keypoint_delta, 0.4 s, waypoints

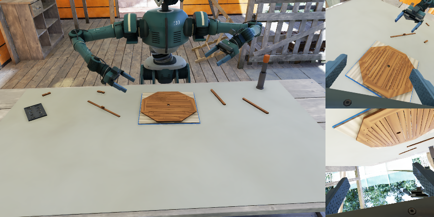R -191 628 1178, 85 47 -23, 26 1 97, 110. L 249 498 1200, -83 47 -31, -35 0 94, 110. Base. Camera 793, -1 55 83, 100 1 0

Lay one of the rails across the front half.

L496630497502502502501501501 B500500500
